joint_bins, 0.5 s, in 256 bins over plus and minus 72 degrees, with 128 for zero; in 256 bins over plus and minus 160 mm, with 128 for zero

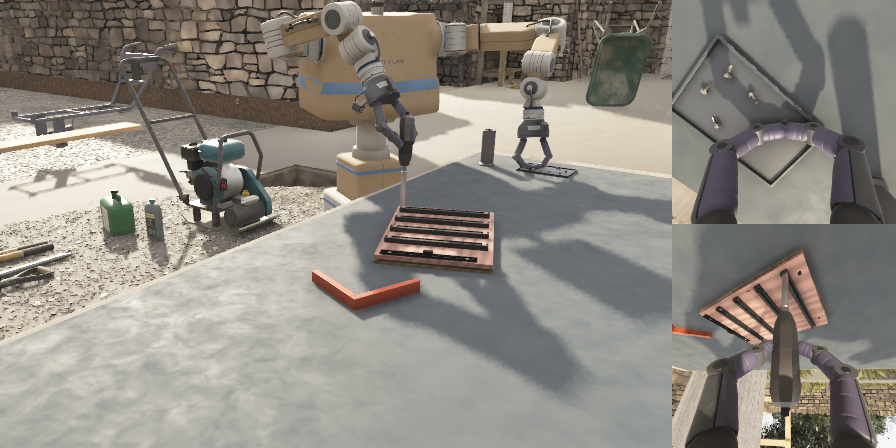R joints 97 28 -78 61 -68 -9 8, 639 -232 939, 53 22 -82, -38 93 1, 22, tips 0 -18 145, 0 21 146. L joints 101 53 -116 111 -60 -11 -140, 406 333 762, 20 -5 -98, -27 -96 0, 0, tips 0 8 129, 0 -6 130. Torso joints 407. Base. Camera 1783 -871 1196, -87 37 -33, 39 92 0

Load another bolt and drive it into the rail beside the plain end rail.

129 128 128 128 127 128 128 14 128 128 128 128 128 127 128 128 128 128 127 128 128 0 128 128 128 128 128 128 128 128 128 128
